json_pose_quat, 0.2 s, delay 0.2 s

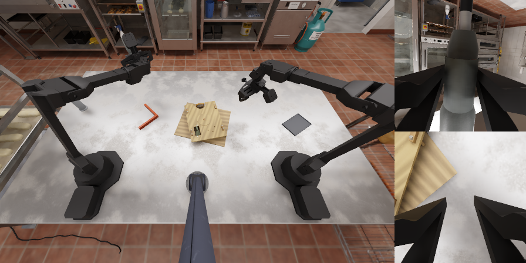R 399 -239 902, 14 12 -98, 64 -77 0, 30. L 604 344 1011, 81 56 -19, -57 82 -2, 29. Head 0 60. Camera -93 0 1412, 50 0 -87, 0 -100 0
{"right": {"position": [0.399, -0.239, 0.902], "rotation": [0.032, -0.936, -0.340, -0.084], "gripper": 0.030}, "left": {"position": [0.604, 0.344, 1.011], "rotation": [0.607, -0.238, 0.735, 0.185], "gripper": 0.029}, "head": [0.001, 1.046]}

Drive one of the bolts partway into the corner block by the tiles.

{"right": {"rotation": [0.032, -0.936, -0.340, -0.083]}, "left": {"position": [0.594, 0.262, 1.009], "rotation": [0.622, -0.173, 0.752, 0.132], "gripper": 0.019}}
